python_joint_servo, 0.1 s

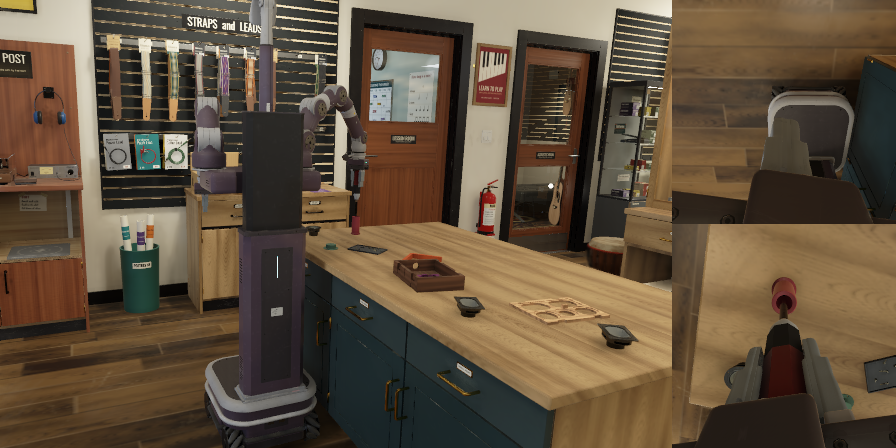R joints 63 31 24 85 1 40 -1, 262 -575 248, 0 0 -100, -89 -46 0, 31. L joints -10 40 38 79 0 24 0, 460 119 122, 0 0 -100, -18 -98 0, 0. Torso joints 794. Base. Camera -2029 657 554, 88 -43 -19, -43 -90 3
right.servo_j([1.095, 0.541, 0.417, 1.478, 0.010, 0.705, -0.011])
right.gripper.move(0.031)
left.servo_j([-0.172, 0.694, 0.657, 1.376, 0.003, 0.415, -0.008])
left.gripper.move(0.000)
torso.move(0.794)
base.move(0.000, 0.000, 0.000)

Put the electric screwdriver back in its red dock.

right.servo_j([1.093, 0.573, 0.435, 1.469, -0.004, 0.663, 0.002])
right.gripper.move(0.000)
